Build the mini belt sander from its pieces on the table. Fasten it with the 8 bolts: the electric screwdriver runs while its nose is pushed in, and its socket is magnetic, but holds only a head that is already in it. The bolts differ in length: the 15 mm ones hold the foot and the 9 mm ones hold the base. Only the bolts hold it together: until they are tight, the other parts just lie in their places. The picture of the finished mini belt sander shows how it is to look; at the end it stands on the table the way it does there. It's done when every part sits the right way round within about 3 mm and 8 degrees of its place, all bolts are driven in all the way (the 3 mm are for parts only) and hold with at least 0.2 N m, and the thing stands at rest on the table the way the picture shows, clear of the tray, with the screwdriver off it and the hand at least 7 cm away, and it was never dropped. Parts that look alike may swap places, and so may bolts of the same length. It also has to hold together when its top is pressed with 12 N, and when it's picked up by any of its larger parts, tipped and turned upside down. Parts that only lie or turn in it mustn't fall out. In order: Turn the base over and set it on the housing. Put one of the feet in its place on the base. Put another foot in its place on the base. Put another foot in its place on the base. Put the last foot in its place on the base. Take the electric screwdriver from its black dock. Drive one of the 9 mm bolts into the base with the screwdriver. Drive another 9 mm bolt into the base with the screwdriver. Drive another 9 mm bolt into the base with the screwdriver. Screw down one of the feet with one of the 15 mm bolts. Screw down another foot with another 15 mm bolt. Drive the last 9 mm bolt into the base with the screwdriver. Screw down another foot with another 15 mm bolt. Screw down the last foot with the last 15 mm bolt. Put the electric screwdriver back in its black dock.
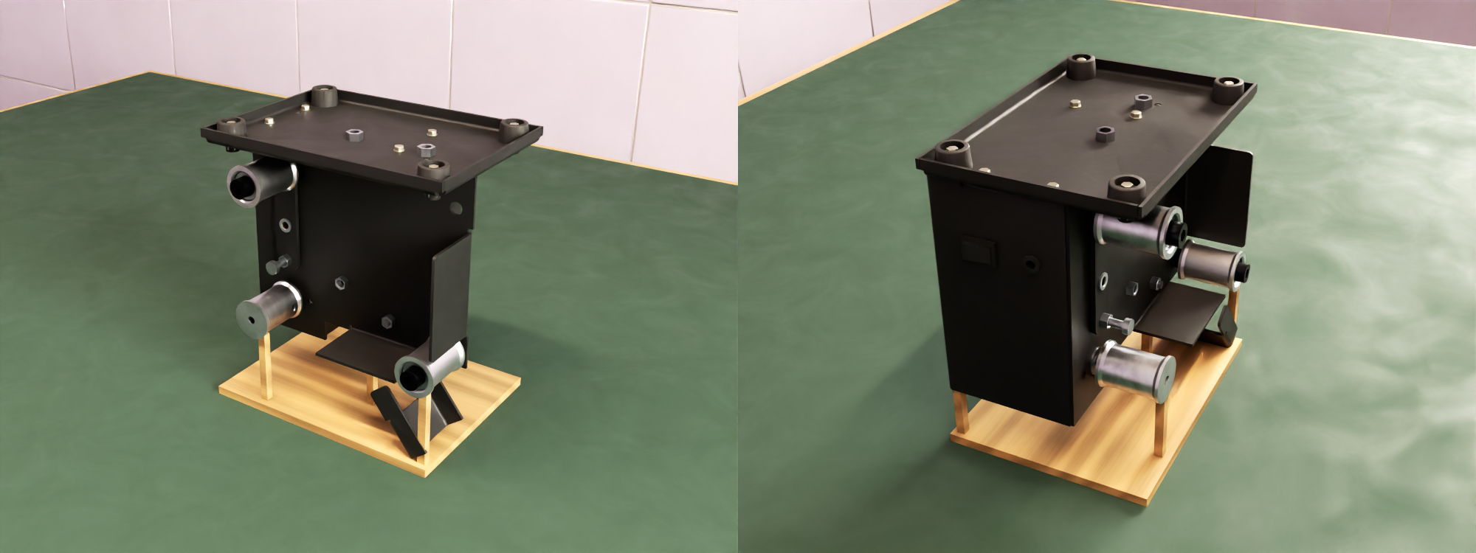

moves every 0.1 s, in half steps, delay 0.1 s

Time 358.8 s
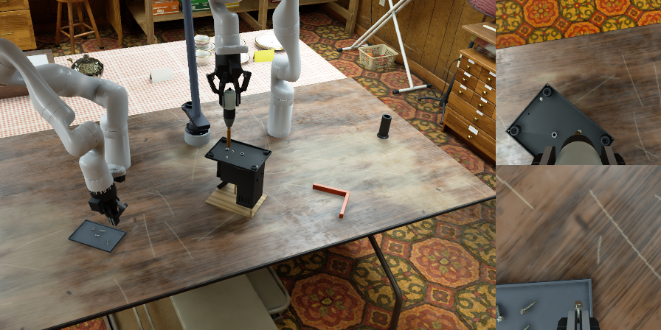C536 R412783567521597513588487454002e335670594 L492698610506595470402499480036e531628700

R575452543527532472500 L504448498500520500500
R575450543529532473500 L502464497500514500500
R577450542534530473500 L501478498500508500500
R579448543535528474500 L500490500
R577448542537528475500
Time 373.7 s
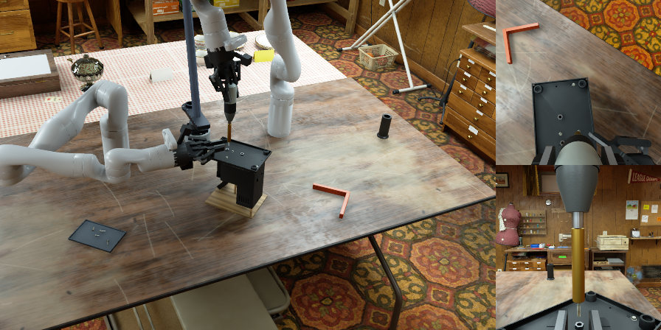C536 R484740607592500540540504408017e332740575 L494697610525595483447499415036e516635688

R453502478513502517500 L500490500500514500500
R455508481521502524500 L500490500500522500500
R457512482526504531500 L498494499500528500500
R462514483529504535500 L496496500500532500500
R464518482529506537500 L491500500500534500500
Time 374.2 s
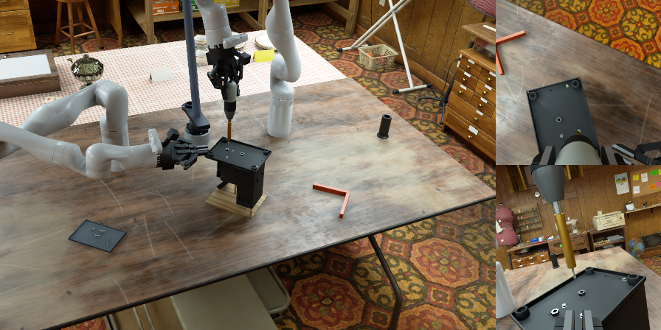C536 R473742602591513539533530411006e322720582 L493695609521595478431499428036e520633691

R466520483531508538500 L484506500500534500500
R465522485531510538500 L476512502500534500500
R462524485532512537500 L466514504500534500500
R462526485530512536500 L460518502500534500500
R463526484529514537500 L458520501500530500500
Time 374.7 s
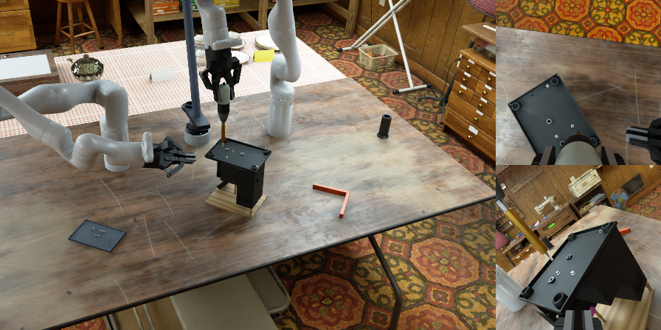C536 R463748598587532536510562422006e323694589 L486699610514595473412499452036e523631694

R463526484528516536500 L461518501500526500500
R463526484528518536500 L467514502499522502500
R463528484528520536500 L480510503500514500500
R465526485526520535500 L489504503500508500500
R463526484526522535500
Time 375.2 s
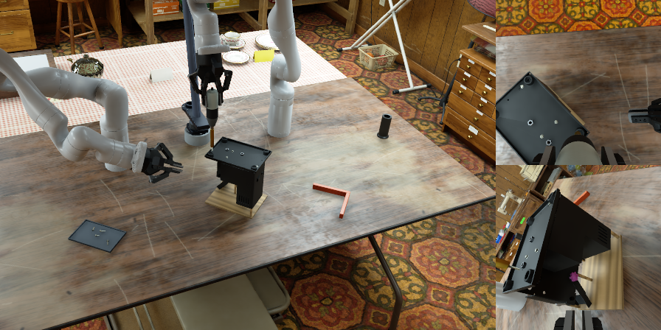C536 R453755594580551533475577441006e331672597 L479703610510595471405500468036e522632694

R465524485525522533500
R465524485525524533500
R462524485522526533500
R462522485522528533500
R462522485522530533500
